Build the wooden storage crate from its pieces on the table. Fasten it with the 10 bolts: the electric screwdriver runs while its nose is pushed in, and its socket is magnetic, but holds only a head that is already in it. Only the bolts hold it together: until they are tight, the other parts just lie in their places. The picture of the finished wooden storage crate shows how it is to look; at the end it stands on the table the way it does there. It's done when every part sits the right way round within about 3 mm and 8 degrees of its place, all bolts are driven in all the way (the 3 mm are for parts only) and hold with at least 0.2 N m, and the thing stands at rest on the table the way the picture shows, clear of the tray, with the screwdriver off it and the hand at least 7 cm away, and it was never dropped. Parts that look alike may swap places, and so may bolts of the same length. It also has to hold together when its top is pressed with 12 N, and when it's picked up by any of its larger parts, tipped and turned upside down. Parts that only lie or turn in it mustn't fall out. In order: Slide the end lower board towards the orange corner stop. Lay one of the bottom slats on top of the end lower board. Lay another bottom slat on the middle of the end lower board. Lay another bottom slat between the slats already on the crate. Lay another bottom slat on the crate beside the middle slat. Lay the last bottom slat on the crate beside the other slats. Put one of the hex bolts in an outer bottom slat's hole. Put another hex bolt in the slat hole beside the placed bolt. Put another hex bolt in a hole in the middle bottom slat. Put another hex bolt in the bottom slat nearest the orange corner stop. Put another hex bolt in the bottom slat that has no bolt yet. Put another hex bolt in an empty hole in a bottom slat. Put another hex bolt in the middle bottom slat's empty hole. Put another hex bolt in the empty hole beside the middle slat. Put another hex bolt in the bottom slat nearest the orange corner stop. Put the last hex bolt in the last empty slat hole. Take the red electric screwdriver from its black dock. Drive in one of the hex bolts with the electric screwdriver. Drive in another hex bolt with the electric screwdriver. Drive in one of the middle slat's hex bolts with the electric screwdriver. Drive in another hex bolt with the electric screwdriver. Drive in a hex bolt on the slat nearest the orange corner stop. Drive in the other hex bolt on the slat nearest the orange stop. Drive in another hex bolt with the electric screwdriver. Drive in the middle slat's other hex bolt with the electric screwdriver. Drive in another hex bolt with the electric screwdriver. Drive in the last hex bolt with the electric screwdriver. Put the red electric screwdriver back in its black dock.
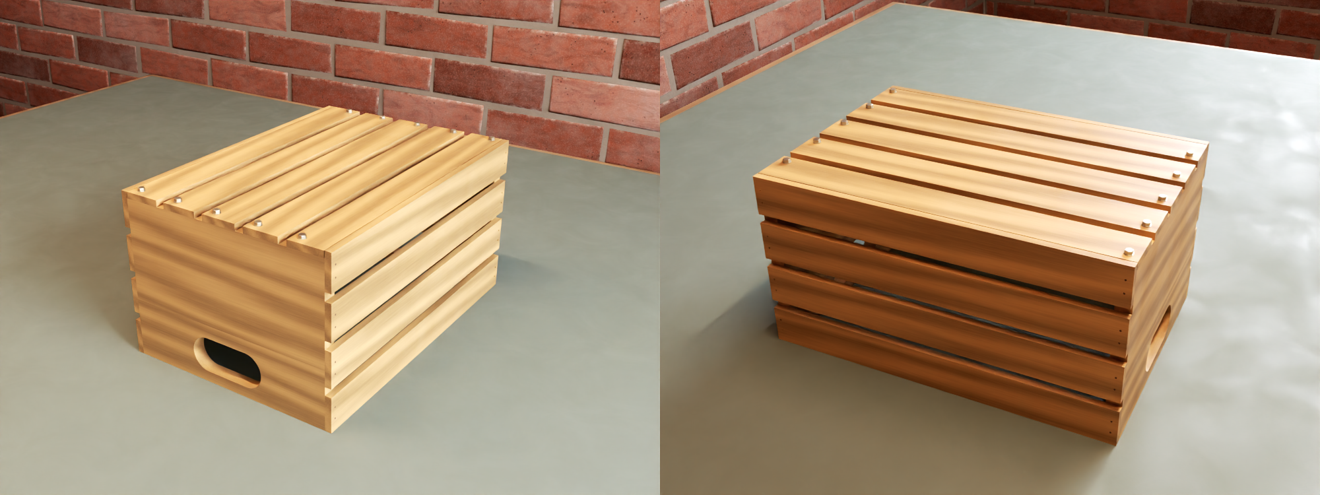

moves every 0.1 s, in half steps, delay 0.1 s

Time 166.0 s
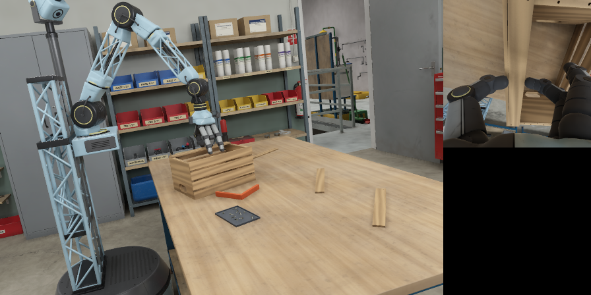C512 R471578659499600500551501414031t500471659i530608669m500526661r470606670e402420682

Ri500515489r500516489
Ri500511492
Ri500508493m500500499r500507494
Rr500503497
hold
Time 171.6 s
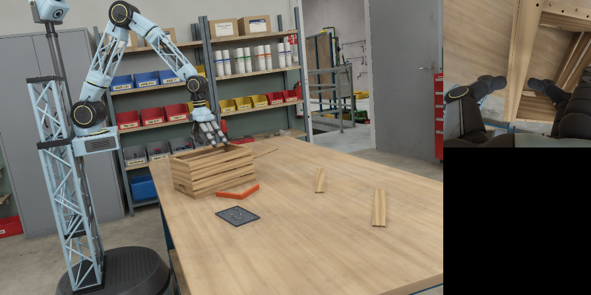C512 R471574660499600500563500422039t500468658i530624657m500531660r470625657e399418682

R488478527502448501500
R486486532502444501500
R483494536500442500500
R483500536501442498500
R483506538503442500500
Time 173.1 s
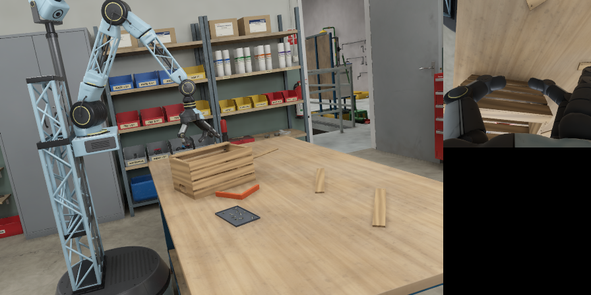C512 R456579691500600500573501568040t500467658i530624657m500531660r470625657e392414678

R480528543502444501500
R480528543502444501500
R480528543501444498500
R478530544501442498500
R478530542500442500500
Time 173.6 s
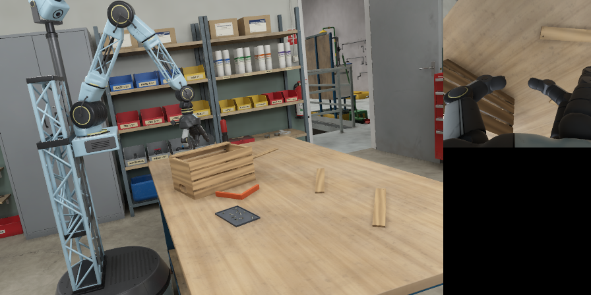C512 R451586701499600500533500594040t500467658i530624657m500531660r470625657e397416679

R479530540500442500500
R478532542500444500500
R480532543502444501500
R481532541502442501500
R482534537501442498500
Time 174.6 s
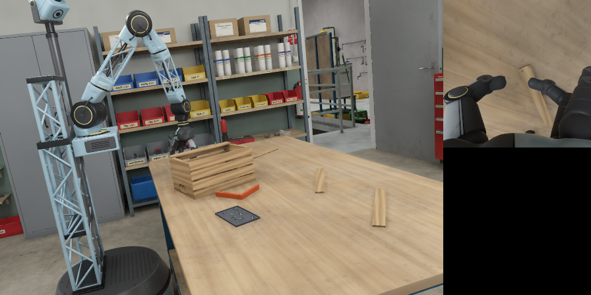C512 R439605723500600500428500569040t500467658i530624657m500531660r470625657e414429688

R489530525500452500500
R493526518500458500500
R494520510500468500500
R496512505500478500500
R499506502
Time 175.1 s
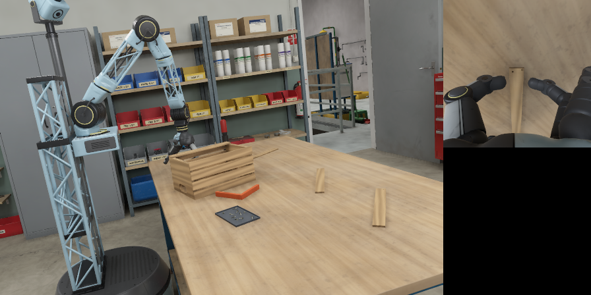C512 R437611728500600499408500540040t500467658i530624657m500531660r470625657e419433692

R500502500501498498500
hold
R500498500500500500500
hold
hold
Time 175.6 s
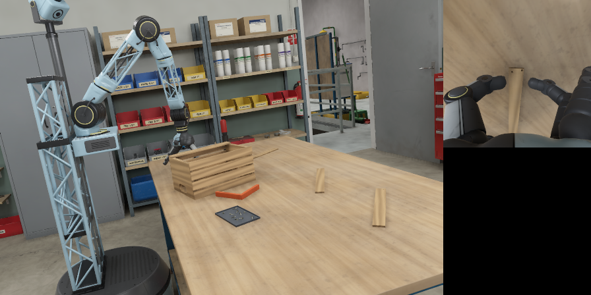C512 R437611728500600500408500538040t500467658i530624657m500531660r470625657e419433693

hold
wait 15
R500506500
R501516498
R501524498
R500524500
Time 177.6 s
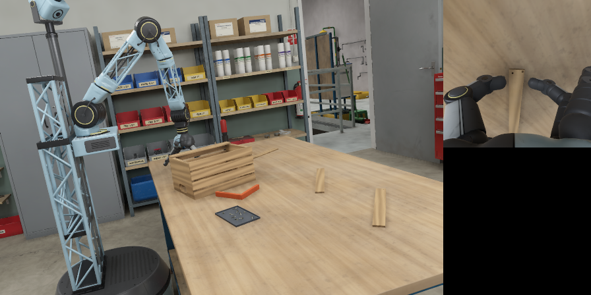C512 R438614727500600500408500539040t500467658i530624657m500531660r470625657e421435695

R497520500e514514514
R500516500
R501510498
R500506500
hold
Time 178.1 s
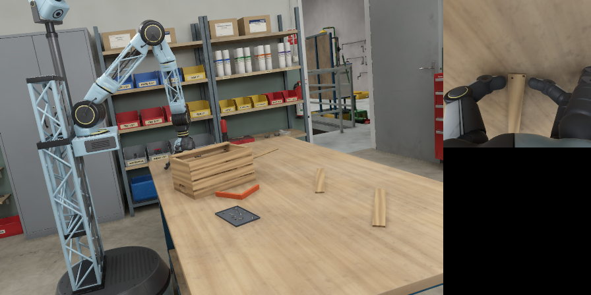C512 R438618727500600500408500539040t500467658i530624657m500531660r470625657e424438697

hold
hold
hold
R500498500
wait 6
Rt500504500m500498500
Rt500507500m500495500
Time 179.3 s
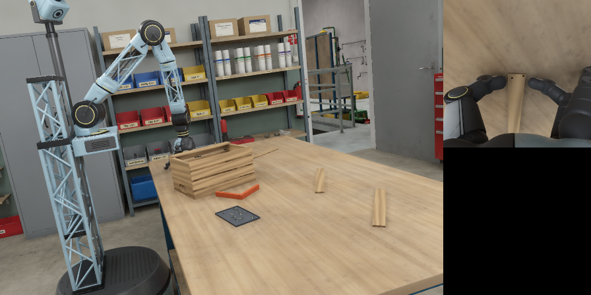C512 R438618727500600500408500539040t500468657i530624657m500531660r470625657e424438697

hold
Rm500495500
Rm500495500
Rt500496500m500495500
Rt500496500m500495500
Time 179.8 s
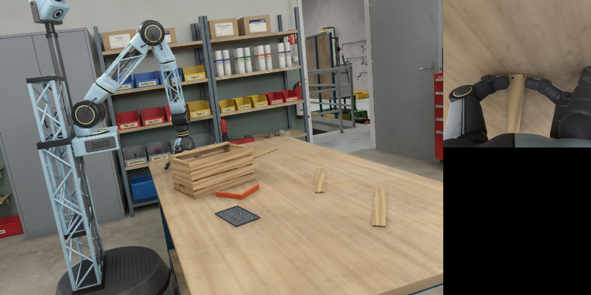C512 R438618727500600500408500539027t500473658i530624657m500524660r470625657e424438697

Rt500499500m500499500
Rt500504499i500498501m500497498r500498502
Ri500495504m500497498r500495504
Rt500505499i500493506m500496499r500493506
Ri500492506m500495498r500493506
Rt500505498i500492506m500494498r500492506
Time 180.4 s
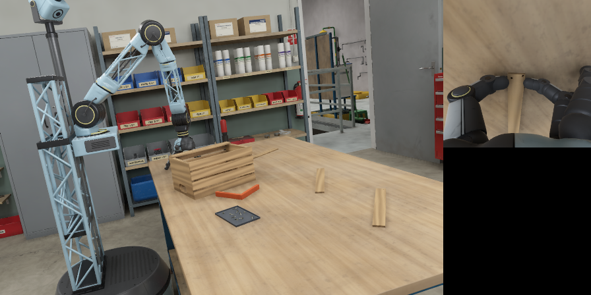C512 R438618727500600500408500539026t500473658i530619662m500522659r470619662e424438697

Rt500506498i500492506m500492497r500492506
Ri500492505r500493505
R501500498i500492505r500492506
Ri500492505r500492505
Ri500492505r500492505
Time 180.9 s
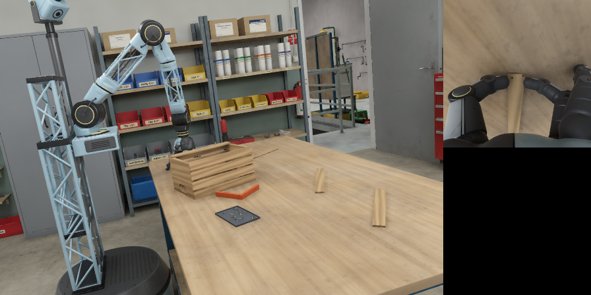C512 R437618728499600500408499539025t500473658i530612666m500522660r470614666e424438695

Ri500492505r500495504
Ri500492505r500492505
Ri500492505
Ri500492505
Ri500492505r500492505
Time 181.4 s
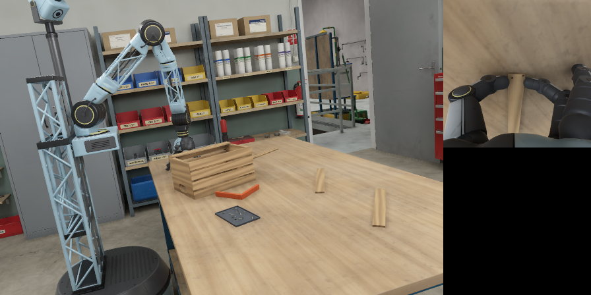C512 R437618728498600500408498539025t500473658i530611667m500522660r470612667e424438694

Ri500492505r500492505
hold
Ri500492505r500492505
hold
R506486500495500496500r500492505
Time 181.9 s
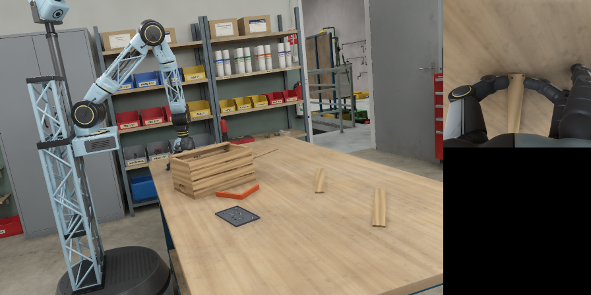C512 R437618728498600501408498539025t500473658i530610668m500522660r470611668e424439693

R506464500494500498500i500492505
R503438500491498498500i500492505r500493504
R500418500490500502500i500493503r500496502
R500406503489500504500i500495502r500496502
R502398501488500505500i500497501r500497501
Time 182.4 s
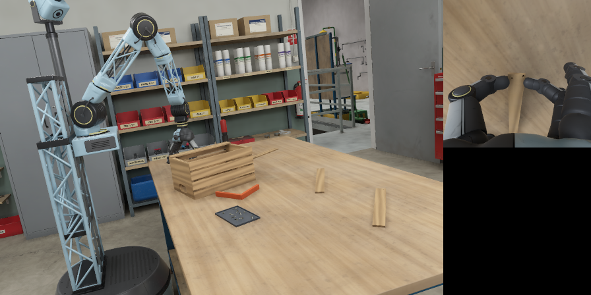C512 R437603728497600494408500539025t500473658i530598675m500522660r470601674e417431688

R500392503486500507500i500497501r500497501
R500392503486500507500r500497501
R500394503486500507500r500496502
R502392504485500508500
R500392503482500509500
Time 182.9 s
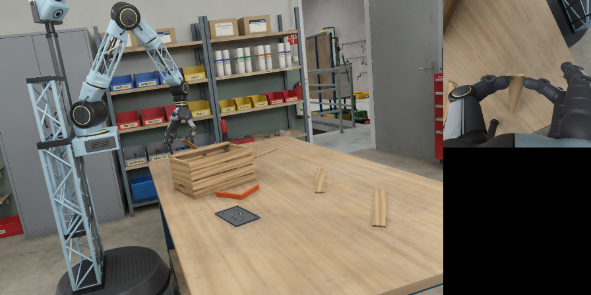C512 R437572728493598481408500538025t500473658i530595676m500522660r470596676e396416683

R503394500482502509500r500499500
R503406500485508508500
R505422497489514507500
R509446492497522503500
R513466485506530500500
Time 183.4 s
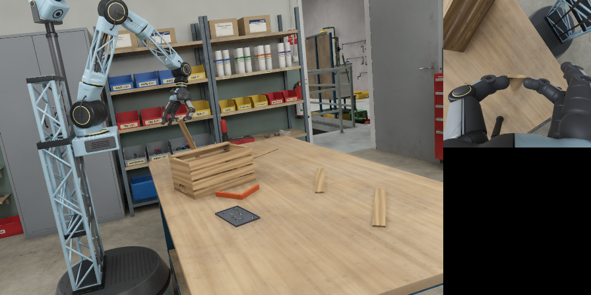C512 R438549727486595473412500547025t500473658i530595676m500522660r470594676e384409684

R518480479511536499500
R519484477513538497500
R521486475511536499500
R521486475510536501500
R523488475510536501500
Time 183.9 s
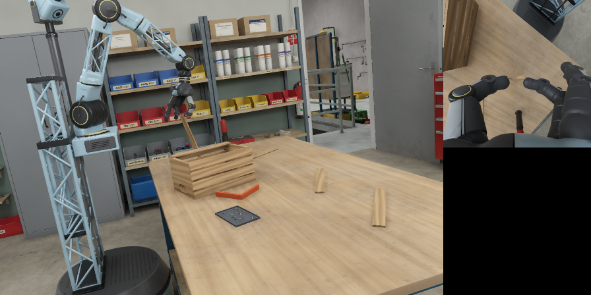C512 R442545722481597486429496571025t500474658i530595676m500522660r470594676e380408681

R523488475510536501500
R522488474510536503500
R522490474509536505500
R523492472508536506500
R523492472508536506500
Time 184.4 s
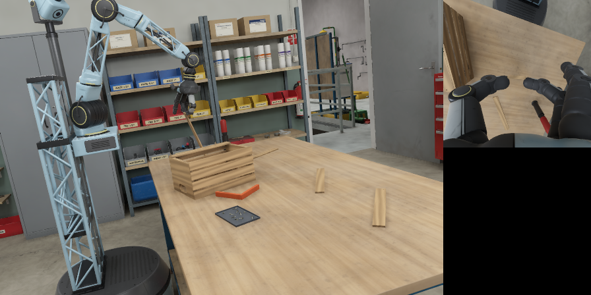C512 R449542715476597503460487591025t500474658i530595676m500522660r470594676e380408675

R523492472509534508500
R525494474509534508500
R523496472508536509500
R523494472507536511500
R523496472508534512500e519516469
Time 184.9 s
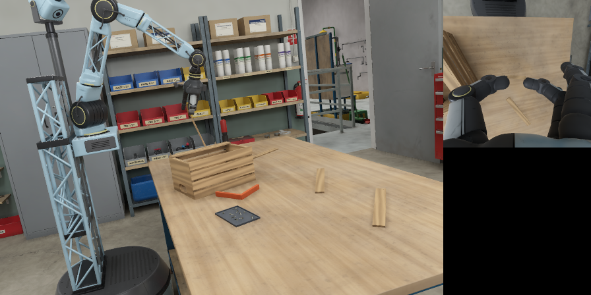C512 R456540709472594519493478597025t500474658i530595676m500522660r470594676e383410669

R523496472507534514500
R523496472506534515500
R523496475506532515500
R522498474507532516500
R523498472507532516500
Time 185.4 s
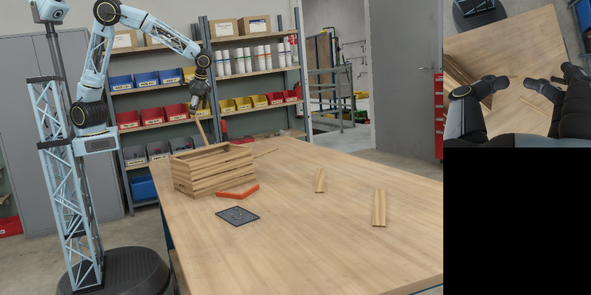C512 R462539702467588534527474593025t500474658i530595676m500522660r470594676e389415661

R523500472506532518500
R523500475505532519500
R522500477505532519500
R521500475506530521500
R521502475505528522500
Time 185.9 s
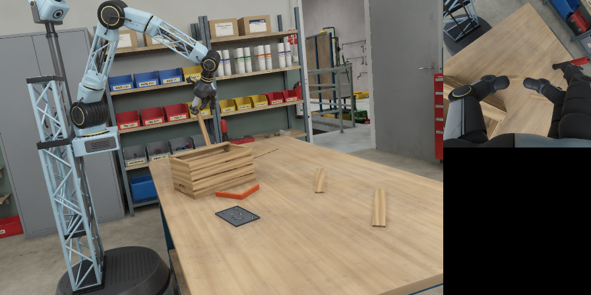C512 R468539696464580548557478579025t500474658i530595676m500522660r470594676e395420655

R522506474504528524500
R521506478504528524500
R518506479505528525500
R515510482505526525500
R515512482504524524500
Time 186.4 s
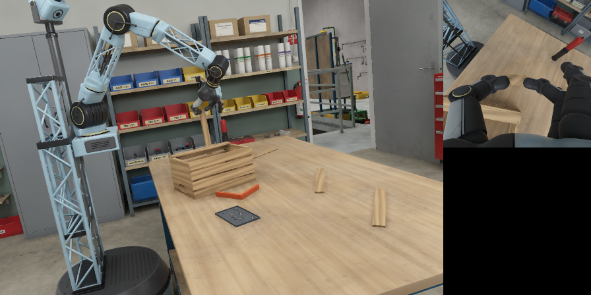C512 R473540690461571559577489563025t500474658i530595676m500522660r470594676e402426650

R510514488502520520500
R505512494503514515500
R501508498502508510500
R500504500
hold
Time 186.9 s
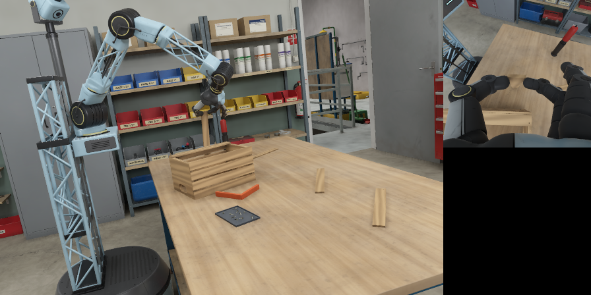C512 R475543688460564566586500552025t500474658i530595676m500522660r470594676e407432646

hold
hold
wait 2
R503500497
R509508484506500502500
R517518470512500507500
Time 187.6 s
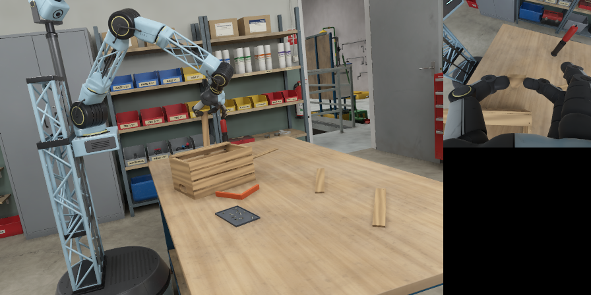C512 R475543687460563567585500552025t500474658i530595676m500522660r470594676e408434645

R527522455517500511500
R531522448521500512500
R533520445522500514500
R535520443522500514500
R533522445522500514500
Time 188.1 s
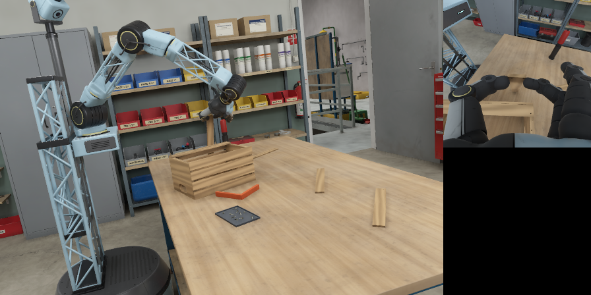C512 R483548675454547575585500552025t500474658i530595676m500522660r470594676e417448635

R530522449522500514500
R525520458519500511500
R519518469515500507500
R509510484509500505500
hold
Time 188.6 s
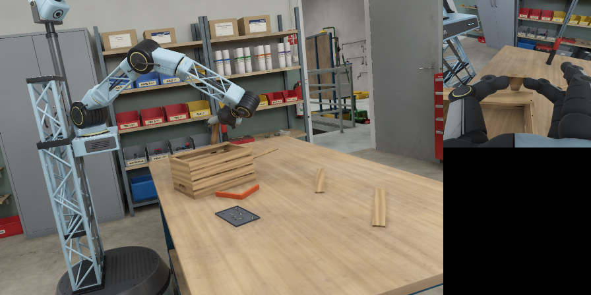C512 R489553663450529582585500552025t500474658i530595676m500522660r470594676e427471624

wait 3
Rt500503498m500495498
Rt500501500m500499500
Rt500499500m500501500
hold
Rt500498500m500502500
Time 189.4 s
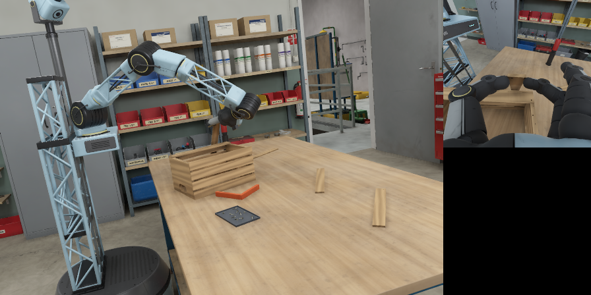C512 R489553663450529582585500552025t500473658i530595676m500522660r470594676e427472624

Rt500498500m500502500
Rt500495500m500505500
Rt500493500i500513493m500508500r500514493
Rt500495500i500520489r500517491
Rr500517490
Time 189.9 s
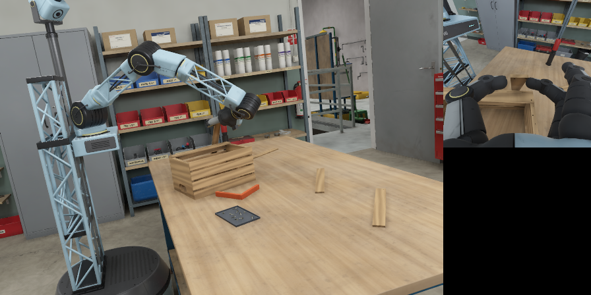C512 R489553664450529582585500552038t500467658i530605671m500529660r470605671e427472624

Ri500515490r500516489
Ri500512491r500514490
Ri500510492r500511492
hold
Rr500502498
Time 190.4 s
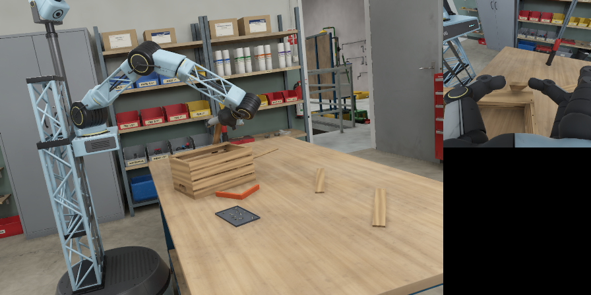C512 R489553664450529582585500552041t500466658i530623658m500531660r470623658e427472624

hold
Ri500501499r500503497
hold
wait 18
R505490494498500499500
R514476480494500498500
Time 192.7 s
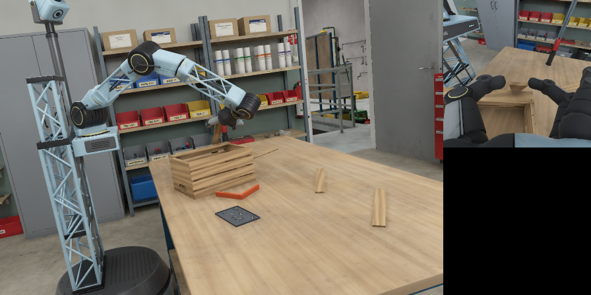C512 R489552663450529582585500552041t500466658i530625657m500531660r470622659e427472624

R527460468490500494500
R538446458483500489500
R548440462474500484500
R560440475461500478500
R564454496452500473500
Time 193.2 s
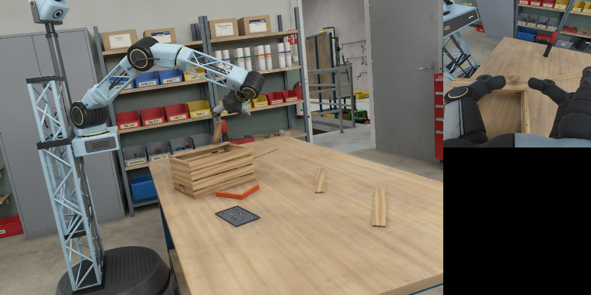C512 R499540654454546576586500552041t500466658i530625657m500531660r470622659e426467627

R558474518448500469500
R545494533446500468500
R534508544446500468500
R520518551446500465500
R509528552446500465500
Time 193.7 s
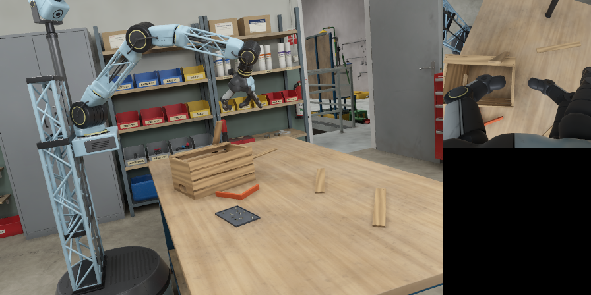C512 R513539661475588541586501551041t500466658i530625657m500531660r470622659e421443650

R496534551445500467500
R486542551445498467500
R474546549446498468500e441428592
R466548544450500469500e445442572
R461548538453500471500e456456562
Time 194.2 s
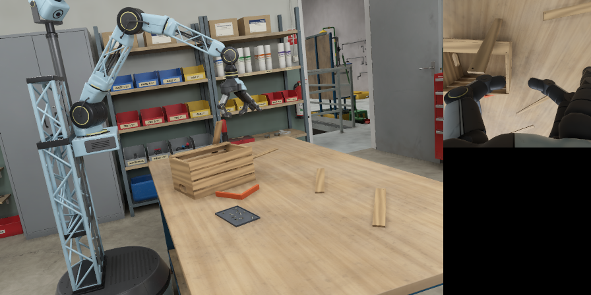C512 R509550673502600496586501551041t500466658i530625657m500531660r470622659e407424673

R459546533458498475500e467470558
R459542531461498478500e475480558
R458542528464498478500e485486558
R455542522465498479500e492492559
R452542520467498480500e501500558
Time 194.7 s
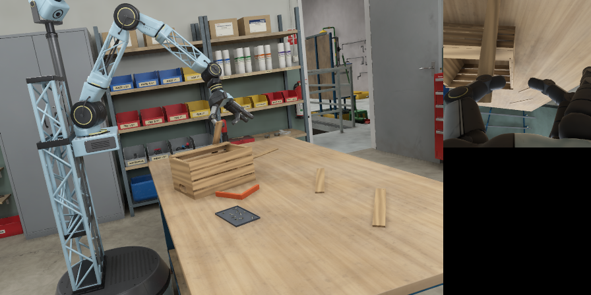C512 R501560678521592466586500551041t500466658i530625657m500531660r470622659e402419684

R451542519467500483500e509508555
R452544517467500483500
R452546514466498482500e523524572
R447546513464498480500
R447546510464500480500
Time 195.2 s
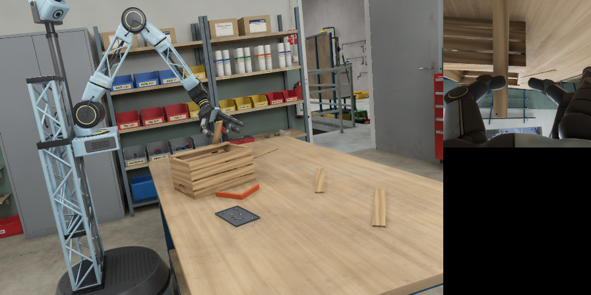C512 R487572682536571439586500552041t500466658i530625657m500531660r470622659e406423704

R448550506461500478500
R456546502463500479500
R473534498470498483500e543564583
R487518494479498488500
R494508498
